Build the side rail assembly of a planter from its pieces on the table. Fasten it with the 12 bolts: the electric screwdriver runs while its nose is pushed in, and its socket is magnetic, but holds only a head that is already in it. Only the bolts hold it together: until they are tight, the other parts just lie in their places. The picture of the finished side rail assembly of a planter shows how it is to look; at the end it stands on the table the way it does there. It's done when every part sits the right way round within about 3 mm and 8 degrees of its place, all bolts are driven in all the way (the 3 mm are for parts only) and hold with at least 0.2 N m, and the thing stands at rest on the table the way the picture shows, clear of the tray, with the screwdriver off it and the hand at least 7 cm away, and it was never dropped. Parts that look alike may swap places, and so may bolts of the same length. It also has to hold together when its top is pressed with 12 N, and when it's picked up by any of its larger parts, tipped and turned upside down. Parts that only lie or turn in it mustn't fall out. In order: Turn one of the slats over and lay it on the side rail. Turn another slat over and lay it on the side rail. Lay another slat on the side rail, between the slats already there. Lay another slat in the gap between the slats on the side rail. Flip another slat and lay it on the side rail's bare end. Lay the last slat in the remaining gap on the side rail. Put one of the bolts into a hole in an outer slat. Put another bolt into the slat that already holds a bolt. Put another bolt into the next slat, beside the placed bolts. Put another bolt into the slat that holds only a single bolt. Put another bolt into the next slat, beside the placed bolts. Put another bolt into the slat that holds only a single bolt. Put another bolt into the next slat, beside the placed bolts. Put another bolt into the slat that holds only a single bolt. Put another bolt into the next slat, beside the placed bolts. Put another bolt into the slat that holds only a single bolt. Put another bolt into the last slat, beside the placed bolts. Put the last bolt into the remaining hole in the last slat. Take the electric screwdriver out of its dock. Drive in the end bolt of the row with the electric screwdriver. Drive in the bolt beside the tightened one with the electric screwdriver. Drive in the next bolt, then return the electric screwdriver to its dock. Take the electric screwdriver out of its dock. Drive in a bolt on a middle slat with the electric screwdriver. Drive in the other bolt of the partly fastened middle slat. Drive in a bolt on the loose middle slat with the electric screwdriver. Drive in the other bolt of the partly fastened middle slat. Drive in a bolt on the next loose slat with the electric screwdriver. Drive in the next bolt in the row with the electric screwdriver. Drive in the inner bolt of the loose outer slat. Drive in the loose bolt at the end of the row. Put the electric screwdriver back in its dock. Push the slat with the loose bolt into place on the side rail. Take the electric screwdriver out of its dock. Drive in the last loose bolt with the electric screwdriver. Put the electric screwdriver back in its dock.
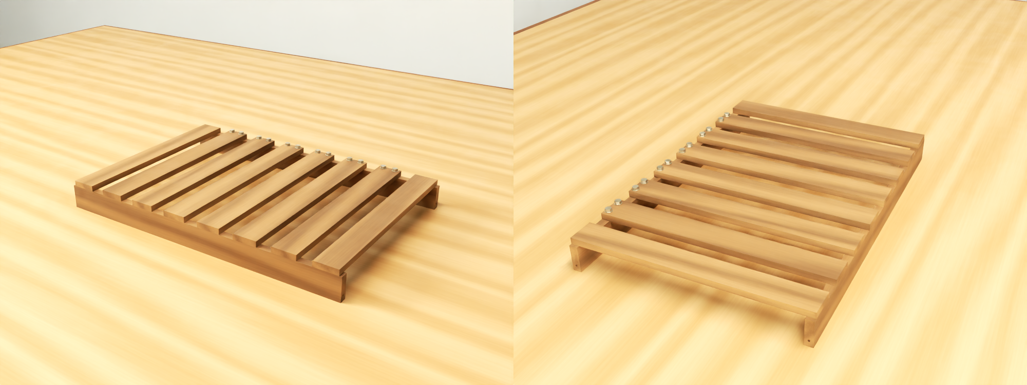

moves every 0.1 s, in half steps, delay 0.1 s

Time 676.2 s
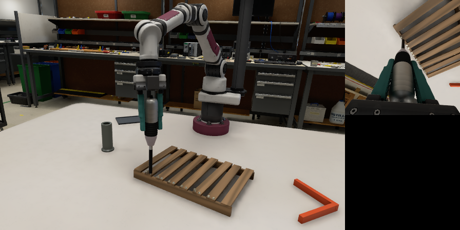C518 R490564411506598482595500532036

hold
hold
hold
R499498499
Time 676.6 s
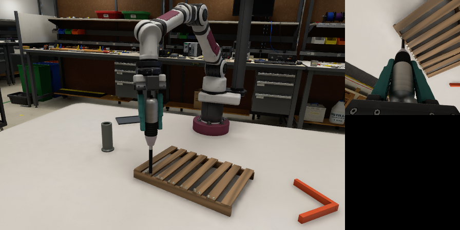C518 R490564411506598482595500532036

R499500499
R497504500
R499504501
R499504501
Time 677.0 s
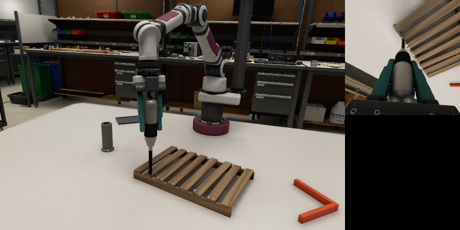C518 R489565411506598482595500532036

R500504500
R500504500
hold
hold
hold
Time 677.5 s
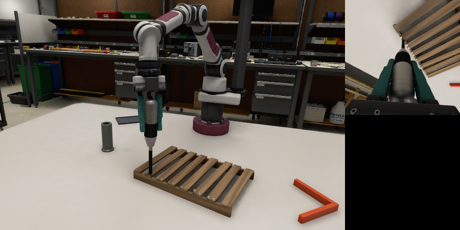C518 R489565411506598482595500532036

hold
R499502501
hold
hold
R500502500
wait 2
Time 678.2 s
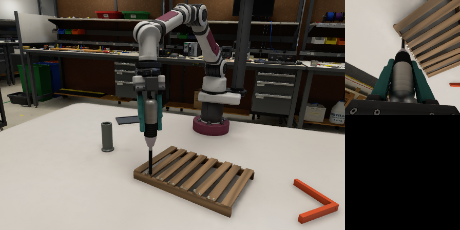C518 R489565411506598482595500532036

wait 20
R500498500
R499494499
R499494499
hold
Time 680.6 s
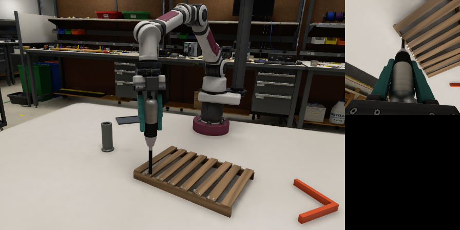C518 R489565411506598482595500532036

R500494500
hold
hold
hold
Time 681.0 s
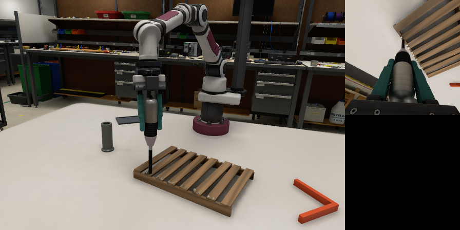C518 R489564411506598482595500532036

hold
hold
hold
hold
